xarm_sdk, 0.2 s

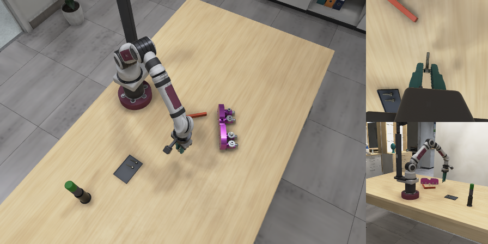R 378 -180 106, -9 2 -100, 96 -27 -9, 13. Camera 629 -577 1158, -25 43 -87, 86 51 0
arm.set_servo_cartesian([377.7, -180.2, 106.2, -174.8, 0.0, 74.1])
arm.set_gripper_position(143)

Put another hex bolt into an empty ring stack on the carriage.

arm.set_servo_cartesian([410.6, -145.3, 118.1, -174.3, 8.9, 85.2])
arm.set_gripper_position(5)
